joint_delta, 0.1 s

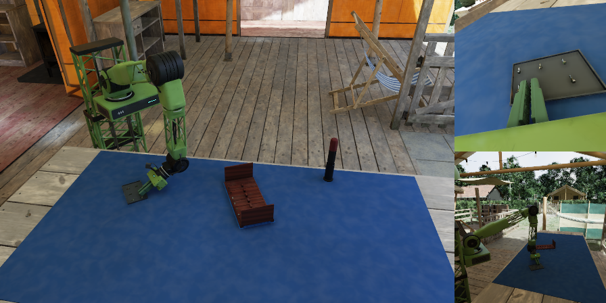R joints 5 65 121 -84 60 7, 651 -261 10, -21 -84 -49, -97 24 0, 6. Torso joints 727. Base. Camera 1900 -779 1097, -63 54 -56, 67 74 -3

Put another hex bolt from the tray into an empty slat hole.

R501499500502497500494 B500500500
